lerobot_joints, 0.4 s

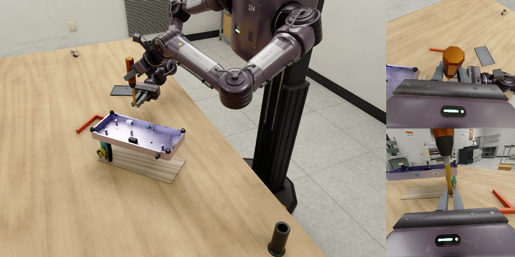R joints 51 60 -107 95 38 14 -115, 536 -145 108, 70 71 -11, 71 -70 0, 12. L joints 68 18 -73 98 -49 -39 96, 547 -144 240, 55 -54 -64, -70 -71 0, 29. Torso joints 729. Base. Camera 757 924 782, -33 -73 -60, -91 41 0
{"right_j1.pos": 50.6, "right_j2.pos": 59.5, "right_j3.pos": -106.5, "right_j4.pos": 95.0, "right_j5.pos": 38.0, "right_j6.pos": 13.8, "right_j7.pos": -115.4, "right_grip.pos": 11, "left_j1.pos": 67.7, "left_j2.pos": 17.6, "left_j3.pos": -72.9, "left_j4.pos": 98.2, "left_j5.pos": -49.0, "left_j6.pos": -39.1, "left_j7.pos": 96.5, "left_grip.pos": 26, "t1.pos": 729.4, "forward.pos": 0.0, "left.pos": 0.0, "turn_left.pos": 0.0}

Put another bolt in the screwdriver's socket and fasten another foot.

{"right_j1.pos": 49.8, "right_j2.pos": 61.2, "right_j3.pos": -106.7, "right_j4.pos": 95.9, "right_j5.pos": 38.3, "right_j6.pos": 14.5, "right_j7.pos": -114.5, "right_grip.pos": 11, "left_j1.pos": 68.3, "left_j2.pos": 17.4, "left_j3.pos": -71.7, "left_j4.pos": 98.4, "left_j5.pos": -51.1, "left_j6.pos": -39.0, "left_j7.pos": 97.7, "left_grip.pos": 18, "t1.pos": 729.5, "forward.pos": 0.0, "left.pos": 0.0, "turn_left.pos": 0.0}
